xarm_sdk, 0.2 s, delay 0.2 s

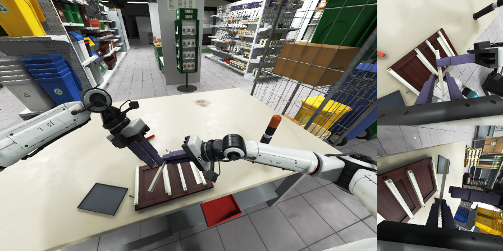R 473 -26 124, 43 75 -50, 25 43 87, 9. L 448 15 151, -25 -43 -87, -44 -75 50, 34. Base. Head -16 38. Camera 153 -24 531, 76 -22 -61, -27 -96 0
right.set_servo_cartesian([472.7, -25.6, 123.5, 120.0, 0.1, 150.2])
right.set_gripper_position(56)
left.set_servo_cartesian([448.0, 15.1, 151.0, 149.9, 0.0, -30.2])
left.set_gripper_position(227)
base.move(0.0, 0.0, 0.0)
head.move(-15.9, 37.9)

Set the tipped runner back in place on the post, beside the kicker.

right.set_gripper_position(2)
left.set_servo_cartesian([440.9, 3.8, 129.8, 150.1, -0.4, -30.2])
base.move(0.0, -0.1, 0.0)
head.move(-15.8, 37.9)
